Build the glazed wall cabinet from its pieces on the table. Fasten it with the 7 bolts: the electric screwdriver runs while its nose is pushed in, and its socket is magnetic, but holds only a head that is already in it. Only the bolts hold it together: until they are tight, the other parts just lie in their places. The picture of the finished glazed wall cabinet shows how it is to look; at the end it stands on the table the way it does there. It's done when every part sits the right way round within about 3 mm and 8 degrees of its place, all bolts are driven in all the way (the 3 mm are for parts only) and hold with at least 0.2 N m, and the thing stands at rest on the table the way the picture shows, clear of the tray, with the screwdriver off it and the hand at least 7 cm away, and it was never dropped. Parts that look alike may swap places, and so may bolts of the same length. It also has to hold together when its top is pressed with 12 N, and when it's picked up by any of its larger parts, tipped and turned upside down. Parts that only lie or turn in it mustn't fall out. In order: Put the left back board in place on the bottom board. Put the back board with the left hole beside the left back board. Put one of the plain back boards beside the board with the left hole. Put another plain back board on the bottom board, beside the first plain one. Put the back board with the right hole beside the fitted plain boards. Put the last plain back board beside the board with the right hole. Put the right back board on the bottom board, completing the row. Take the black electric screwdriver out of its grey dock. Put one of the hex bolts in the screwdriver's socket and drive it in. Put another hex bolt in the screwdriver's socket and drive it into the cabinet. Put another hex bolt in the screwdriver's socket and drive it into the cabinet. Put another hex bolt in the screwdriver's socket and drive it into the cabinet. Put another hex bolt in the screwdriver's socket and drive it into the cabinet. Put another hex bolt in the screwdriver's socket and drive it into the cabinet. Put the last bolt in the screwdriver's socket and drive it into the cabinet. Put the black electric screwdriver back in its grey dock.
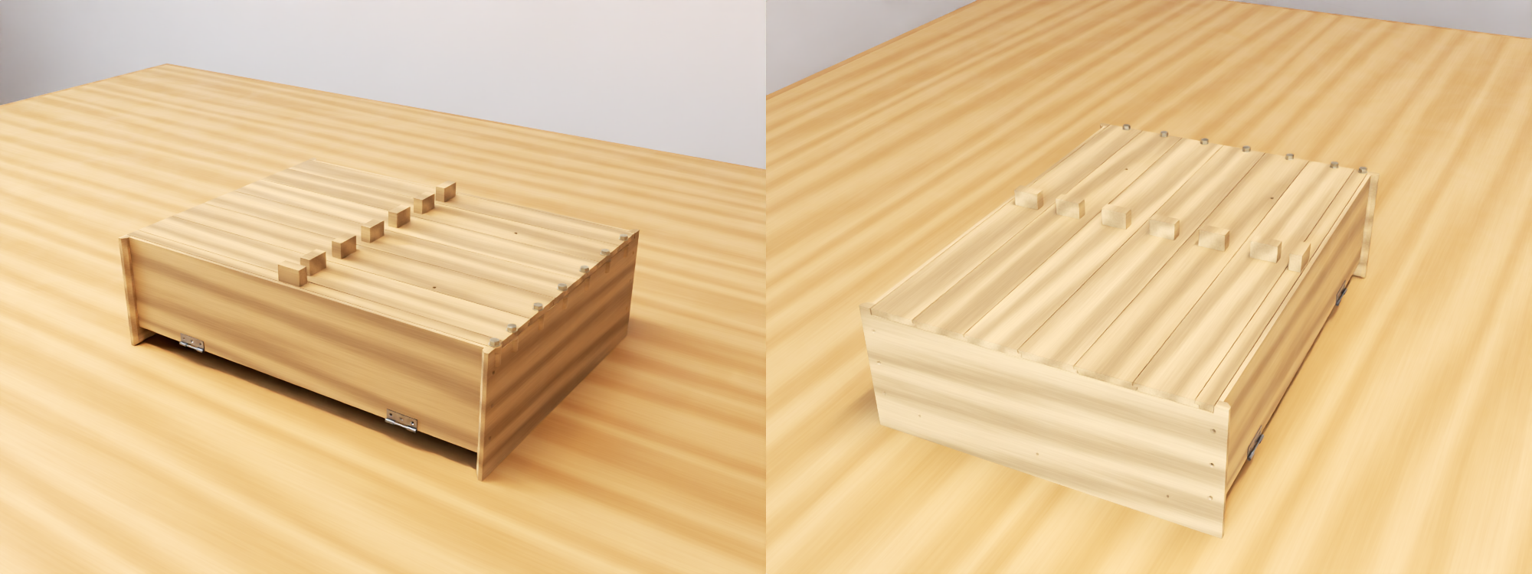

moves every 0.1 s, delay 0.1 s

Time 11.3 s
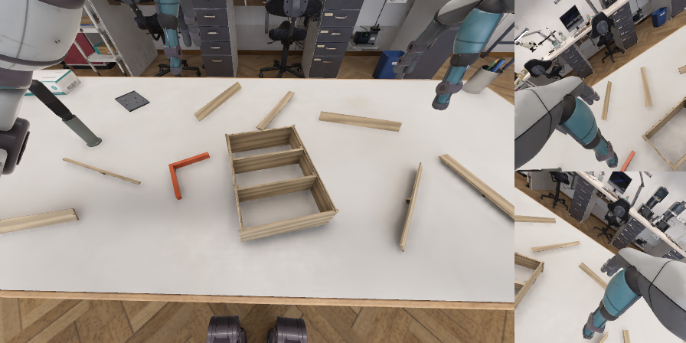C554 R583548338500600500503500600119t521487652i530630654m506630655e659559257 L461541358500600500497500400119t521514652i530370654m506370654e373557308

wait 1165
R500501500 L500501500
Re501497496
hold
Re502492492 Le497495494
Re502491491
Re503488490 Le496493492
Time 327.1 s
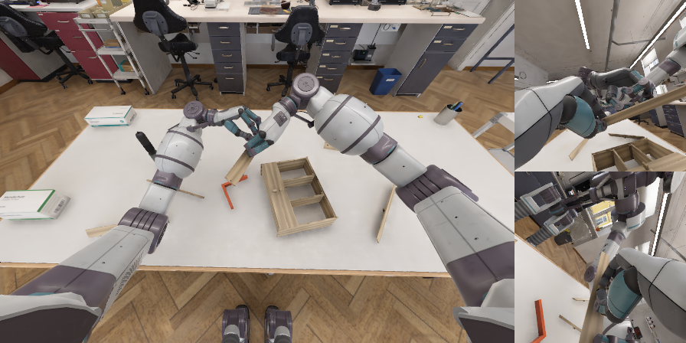C554 R493610348433574493468462413000t524545633i527569636m509554592e612603303 L498614370573552456437577486000t522453653i530435655m507431655e413635292

Rt500505498m500500496
Rt500505498m500500496 Lm500506497
Rm500500496
Rm500500496
Rm500500496
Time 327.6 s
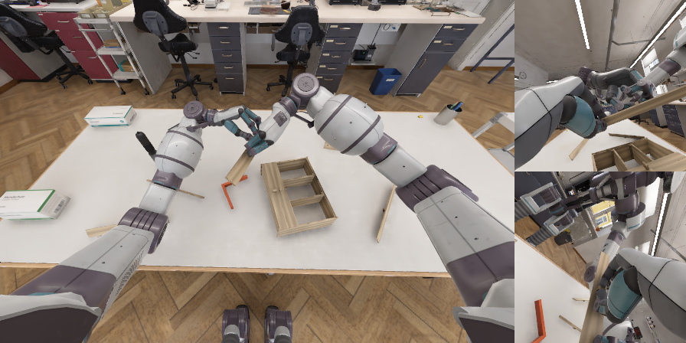C554 R493610348433574493468463413000t524545633i527568636m509554585e612603303 L498614370573552456437577486000t521453653i530435655m507432654e413635292

Rm500500496
Rm500500496
Rm500501497
hold
Rm500502499
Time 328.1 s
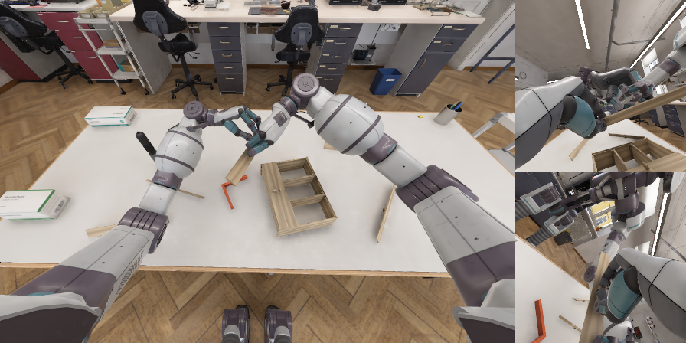C554 R493610348433574493468462413000t524545633i527568636m509556579e612603303 L498614370573552456437577486000t521453653i530435655m507432654e413635292

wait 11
Lt503489496i500507497m500504498
Lt501498500i500501500m500501500
Lt500501500i500499500m500499500
hold
Lt501500500i500499500m500499500
Lt501501500i500499500m500499500
Lt501502500i500497500m500497500
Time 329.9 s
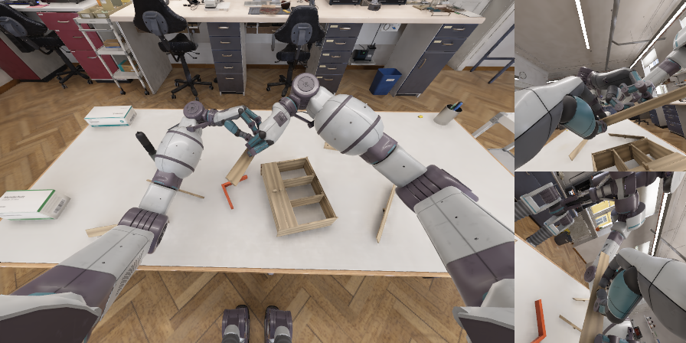C554 R493610348433574493468462413000t524545633i527568636m509556579e612603303 L498614370573552456437577486004t521456654i530433655m506430655e413635292

Lt500503499
Lt500501500
Lt500499500i500497500m500500499
L499499501t500501500i500495500m500498500
L496497502t500505500i500492500m499495500
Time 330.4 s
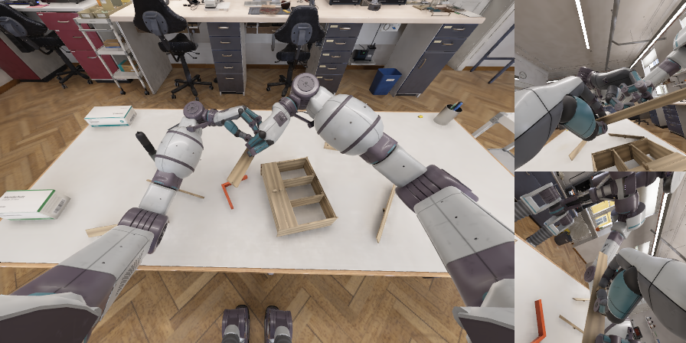C554 R493610348433574493468462413000t524545633i527568636m509556579e612603303 L498614370573552456437577486009t522457653i530428655m506427654e413635292

L491494505i500493500m499494500
L486490508t500504500
L482487511m500498500
L480485512
L481487511
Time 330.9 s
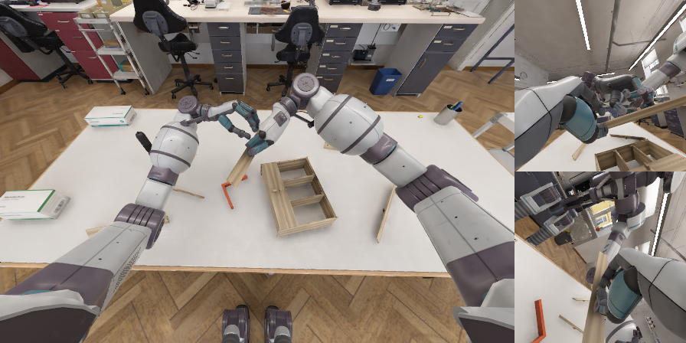C554 R493610348433574493468463413000t524545633i527568636m509556579e612603303 L491609375573552456437577486021t521462653i530421655m506421654e410632295

L486491509
L492495506
L497498502
hold
L500500500
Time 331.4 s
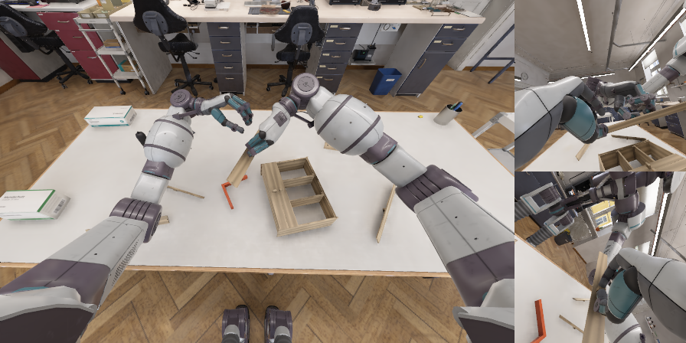C554 R493610348433574493468462413000t524545633i527568636m509556579e612603303 L487606377573552456437577486021t521462653i530421655m506421654e409629297

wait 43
Lt500499500i500502500
R501501499500502499500 L497501498500500501500t500498500
R503503499500504498500i501495498 L494503495498498503500t500495499i500504499m500502500
R507505498499507498500 L488507491496496506500t501491498i500506498m500503499e479503486
R510508497499511497500 L482511488495493508500t500501500i500499500m500502500
R512511496498515496500 L475515486493491511500t500503501i500498501
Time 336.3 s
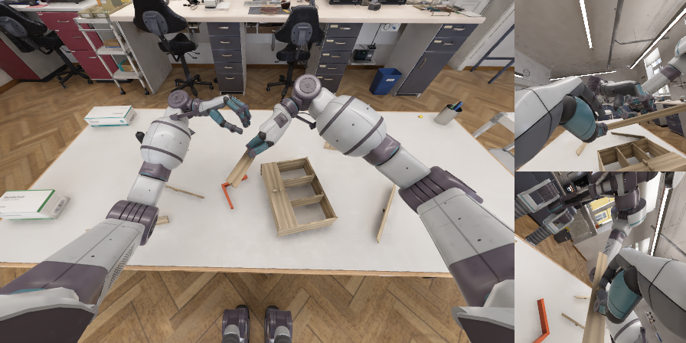C554 R495612347434575497461463416000t524545633i527568636m509556579e616603299 L484609375571555456433572481011t522456652i530427654m506423654e402630292

R514512496498518495500e530496476 L470518484492490513500
R516514496497519494500 L468519483491489514500i500499500
R516513497497519494500 L468519482491489514500
R515513496497519495500 L469520483490488515500
R515513496497520495500 L468520484490489515500
